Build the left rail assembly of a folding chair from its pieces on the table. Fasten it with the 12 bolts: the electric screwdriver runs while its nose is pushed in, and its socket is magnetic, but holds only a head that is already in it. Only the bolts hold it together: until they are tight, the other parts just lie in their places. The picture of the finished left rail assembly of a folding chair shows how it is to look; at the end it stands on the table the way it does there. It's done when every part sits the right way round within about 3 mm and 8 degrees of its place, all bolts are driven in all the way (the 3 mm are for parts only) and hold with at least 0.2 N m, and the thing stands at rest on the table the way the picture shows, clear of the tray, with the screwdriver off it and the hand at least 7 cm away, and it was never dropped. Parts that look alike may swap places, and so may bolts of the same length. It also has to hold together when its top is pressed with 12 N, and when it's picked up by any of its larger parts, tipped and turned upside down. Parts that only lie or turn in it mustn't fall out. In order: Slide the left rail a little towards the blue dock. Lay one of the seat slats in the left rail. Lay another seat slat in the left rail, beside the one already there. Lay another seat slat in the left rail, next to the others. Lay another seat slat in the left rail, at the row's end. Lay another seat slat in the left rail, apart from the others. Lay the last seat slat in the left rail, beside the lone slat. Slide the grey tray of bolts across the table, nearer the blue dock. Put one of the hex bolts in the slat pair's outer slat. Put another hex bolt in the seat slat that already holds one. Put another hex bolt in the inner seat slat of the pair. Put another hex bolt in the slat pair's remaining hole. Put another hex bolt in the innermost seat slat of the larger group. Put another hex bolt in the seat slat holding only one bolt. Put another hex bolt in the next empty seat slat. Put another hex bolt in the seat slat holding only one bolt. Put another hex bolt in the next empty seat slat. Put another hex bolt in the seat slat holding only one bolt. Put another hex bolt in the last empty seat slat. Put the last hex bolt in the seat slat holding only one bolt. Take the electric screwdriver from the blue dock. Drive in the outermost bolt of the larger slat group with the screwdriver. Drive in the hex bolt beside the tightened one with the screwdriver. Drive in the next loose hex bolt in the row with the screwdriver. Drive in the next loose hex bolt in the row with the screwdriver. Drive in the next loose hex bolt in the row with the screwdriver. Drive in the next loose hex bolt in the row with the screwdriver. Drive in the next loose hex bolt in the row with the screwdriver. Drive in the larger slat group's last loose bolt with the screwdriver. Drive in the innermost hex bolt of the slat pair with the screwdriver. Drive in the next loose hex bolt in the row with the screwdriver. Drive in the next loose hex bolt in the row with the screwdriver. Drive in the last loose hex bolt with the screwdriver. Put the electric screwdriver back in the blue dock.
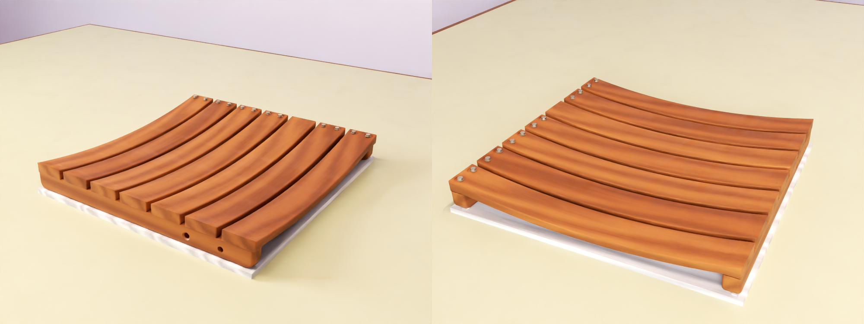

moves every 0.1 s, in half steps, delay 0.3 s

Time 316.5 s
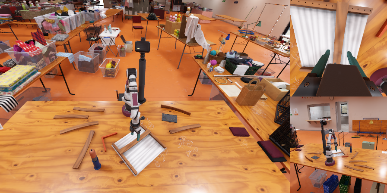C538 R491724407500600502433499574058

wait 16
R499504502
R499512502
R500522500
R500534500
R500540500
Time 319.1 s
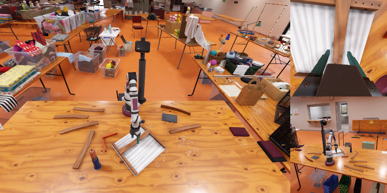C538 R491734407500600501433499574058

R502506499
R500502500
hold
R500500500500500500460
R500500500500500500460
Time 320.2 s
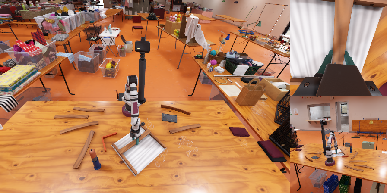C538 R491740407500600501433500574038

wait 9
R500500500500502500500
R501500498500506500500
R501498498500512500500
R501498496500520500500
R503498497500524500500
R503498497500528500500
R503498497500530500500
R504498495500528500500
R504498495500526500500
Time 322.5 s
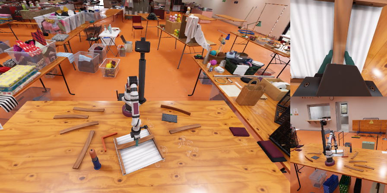C538 R492740404500600501466499594038

hold
hold
hold
hold
hold
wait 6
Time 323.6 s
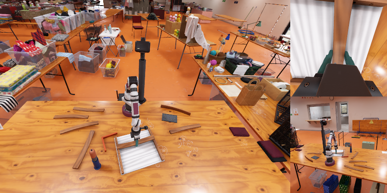C538 R493740404500600501469500595038

hold
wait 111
R500498500500500500518
hold
hold
hold
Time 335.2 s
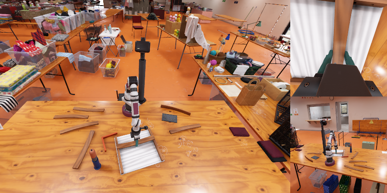C538 R493740404500600501469500595038

R500496500
R499488502
R496478501500502500500
R487466500500508500500
R470458497500518500500
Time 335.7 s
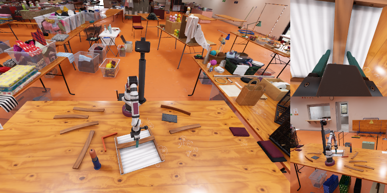C538 R493739404500600500469500595056

R447458496500532500500
R426462496500546500500
R409470497500556500500
R398478500502562501500
R391486506503566503500
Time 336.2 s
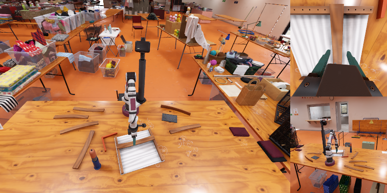C538 R486730404501600500481500598056

R390488512503568503500
R389488520506570502500
R391490527506570502500
R394494532506568502500
R397496537506568502500
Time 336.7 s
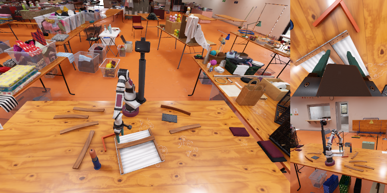C538 R460724405502600501537499593056

R400498547506570502500
R405500557508570502500
R409500564508570502500
R412500569508570502500
R415498574508570500500
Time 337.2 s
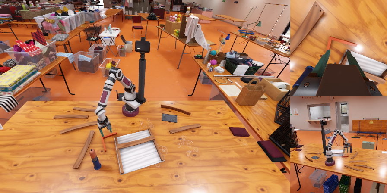C538 R433722413505600504584494554056

R420500578510570501500
R425500580511570499500
R431502583509570499500
R435504591511570499500
R442506595511570499500
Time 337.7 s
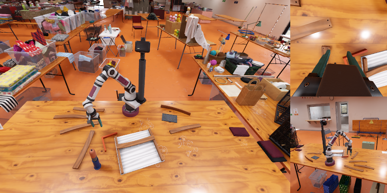C538 R410722432509599506599492492056

R447506599511570497500
R452506602511570497500
R458508604512570495500
R466510605512570495500
R474512605512568495500
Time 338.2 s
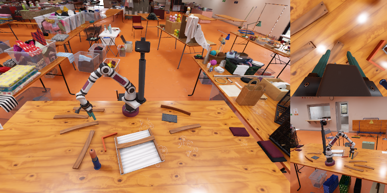C538 R394723455516598505575491434056

R482514601512564493500
R487514590511558493500
R493512571510546495500
R497510549507532496500
R499508531505520497500
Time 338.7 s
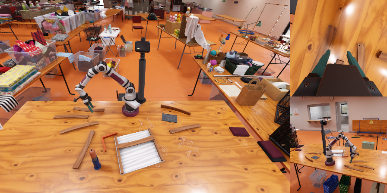C538 R385725482525597501522495402056

R500506515
hold
hold
hold
hold
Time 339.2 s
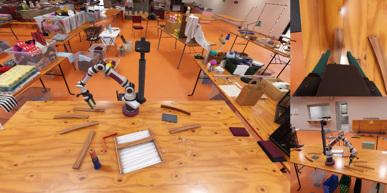C538 R384727494528596498495500400056

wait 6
R500504500
R500512500
R502524501500502500500
R504534501
R505540504
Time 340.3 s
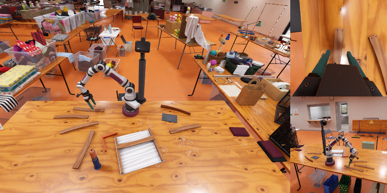C538 R384728494528596499495500400056

R505542504500502500500
R503538503
R500528500
R500518500
R500512500
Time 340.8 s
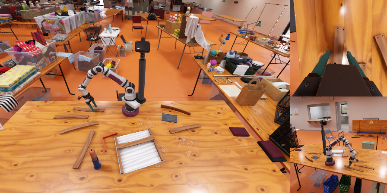C538 R385737494529596498494500400056

R500508500
hold
hold
R500500500500500500460
R500500500500500500460
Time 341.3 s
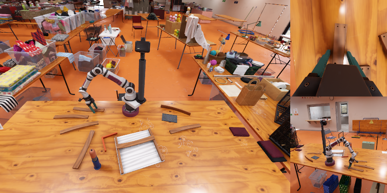C538 R386742495528596498493500400056

R500500500500500500460
R500500500500500500490
R500500500500500500490
R500500500500500500490
hold
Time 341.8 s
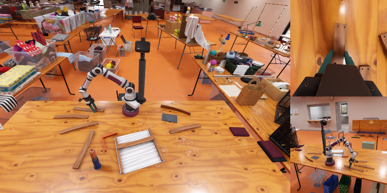C538 R386742494528596498493500400037

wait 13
R500496500
R499490502
R500478500
R501464496499496502500
R507450485500488500500
R516442474501478498500
R529446454501462498500
R540456439500448500500
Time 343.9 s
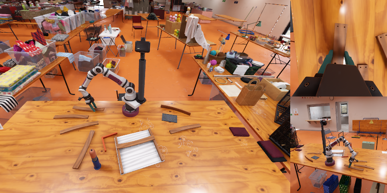C538 R386737494527596499495500400037

R549468429499438498500
R552478426499434498500
R553484424499430498500
R552486426499430498500
R553490428499430498500
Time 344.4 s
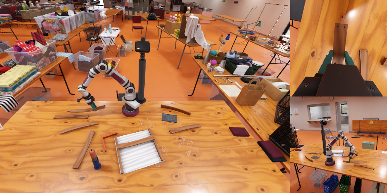C538 R394725482526596510532501405037

R554494433499430498500
R554496433499430498500
R555494431497430497500
R555494431497430497500
R553498430499430498500
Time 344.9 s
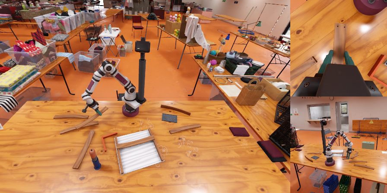C538 R408721463515596524582501443037

R551500430499430498500
R551500430499428498500
R551502428496430499500
R553504424496430499500
R557504423499428498500
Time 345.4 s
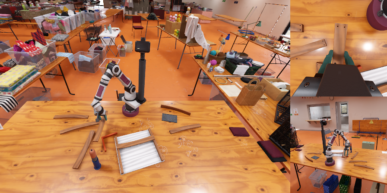C538 R423720443497596529599500511037

R559504422499428498500
R564506419499430498500
R569508417499430498500
R573508418499430498500
R575508418499430498500
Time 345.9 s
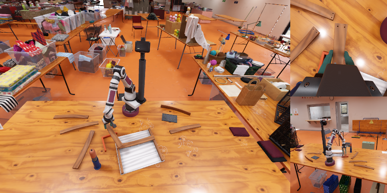C538 R436721426481596522577500564037

R581510420499432496500
R584512423499432496500
R587514426499434498500
R591514429499436498500
R584520438497442497500
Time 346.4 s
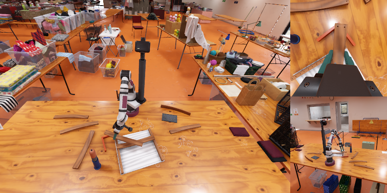C538 R455723405472596508525499597037

R575526446497448497500
R558530459499462498500
R542534473499474498500
R523530486499486498500
R510520495
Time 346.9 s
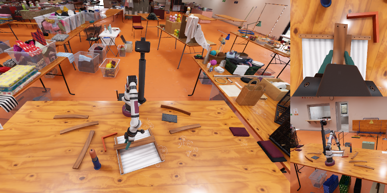C538 R477727388473596492471499596037

R502512499501498498500
hold
hold
hold
hold
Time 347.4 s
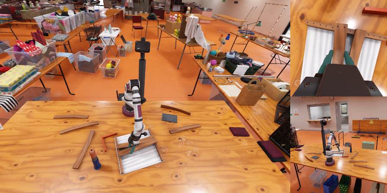C538 R482734385475596489459500591037

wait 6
R499502502
R499506502500502500500
R499512502501502498500
R499514502501502498500
R499514502
R500512500
R500508500
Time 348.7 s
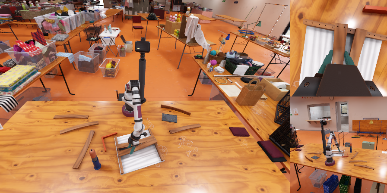C538 R482735385475596490460500592037

R502504501
R502502501
hold
hold
hold
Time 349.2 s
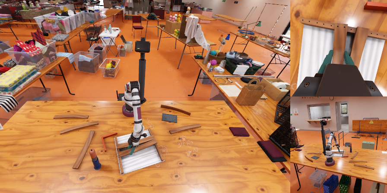C538 R482738385476596490460500592037

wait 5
R500498500
R499496502
R498498501
R496500499
hold
R500502500
hold
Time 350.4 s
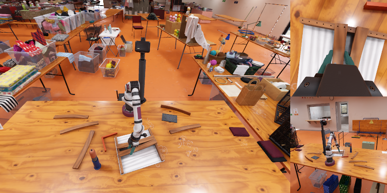C538 R482738385476596490461500592037

R500502500
hold
hold
hold
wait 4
R500500500500500500514
